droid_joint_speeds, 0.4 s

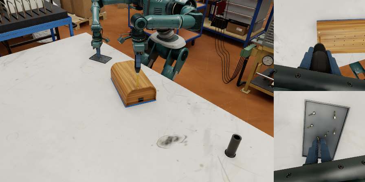R joints 75 54 -101 107 -106 71 -76, 413 -248 784, 0 0 -100, 75 66 0, 8. L joints 103 46 -97 68 -82 96 -14, 558 342 1027, 0 0 -100, -60 -80 0, 31. Torso joints 376. Base. Camera 1225 1058 1586, -54 -59 -60, -74 67 1

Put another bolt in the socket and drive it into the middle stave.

[-0.02, -0.01, -0.01, -0.01, -0.02, -0.02, -0.02, 0.83, -0.02, 0.00, 0.00, 0.00, -0.01, -0.02, 0.00, 1.00, 0.000, 0.000, 0.000, 0.000]
